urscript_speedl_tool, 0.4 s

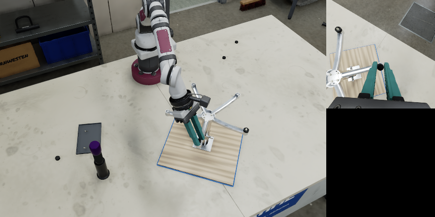R 114 792 563, 38 88 -29, -60 0 -80, 17. Camera 1014, 0 75 66, 100 0 0

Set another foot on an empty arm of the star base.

speedl(in_tool([-0.001, -0.001, 0.015, 0.00, 0.02, 0.00]), a=5)
rq_move(254)
